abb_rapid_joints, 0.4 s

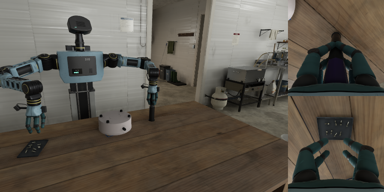R joints 68 57 -74 98 -105 91 55, 483 -296 878, -2 -7 -100, -96 27 0, 36, tips 19 -26 131, 19 26 131, -19 26 131, -19 -26 131. L joints 51 82 -57 104 -96 86 151, 425 425 899, 0 0 -100, -65 76 0, 0, tips 20 5 131, 19 -8 132, -19 -8 131, -19 8 132. Torso joints 685. Base. Camera 1442 -149 1320, -85 42 -30, 44 90 2
T_ROB_R: MoveAbsJ [67.6,57.2,-74.3,97.8,-104.7,91.3,54.7], vmax, fine, tool0;
T_ROB_R: g_MoveTo 35.7;
T_ROB_R: Set_thumb [18.8,-25.9,131.5];
T_ROB_R: Set_index [18.6,26.0,131.2];
T_ROB_R: Set_middle [-18.6,25.9,131.1];
T_ROB_R: Set_ring [-18.6,-25.6,131.2];
T_ROB_L: MoveAbsJ [51.5,82.0,-57.4,103.8,-96.3,85.7,150.7], vmax, fine, tool0;
T_ROB_L: g_MoveTo 0.0;
T_ROB_L: Set_thumb [20.3,4.6,130.6];
T_ROB_L: Set_index [18.6,-8.0,131.7];
T_ROB_L: Set_middle [-18.6,-7.8,131.5];
T_ROB_L: Set_ring [-18.6,8.2,131.7];
Set_torso [684.7];
Set_base [0.0,0.0,0.0];

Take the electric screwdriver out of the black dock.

T_ROB_R: MoveAbsJ [67.5,57.4,-74.3,98.0,-104.7,91.3,54.8], vmax, fine, tool0;
T_ROB_R: g_MoveTo 36.0;
T_ROB_R: Set_thumb [18.8,-26.0,131.4];
T_ROB_R: Set_index [18.6,26.5,131.2];
T_ROB_R: Set_middle [-18.6,26.4,131.0];
T_ROB_R: Set_ring [-18.6,-24.8,131.2];
T_ROB_L: MoveAbsJ [54.4,83.0,-54.7,104.9,-94.1,91.0,150.8], vmax, fine, tool0;
T_ROB_L: Set_thumb [18.7,-17.5,117.1];
T_ROB_L: Set_index [18.6,27.0,106.8];
T_ROB_L: Set_middle [-18.6,26.3,107.5];
T_ROB_L: Set_ring [-18.6,-26.4,107.9];
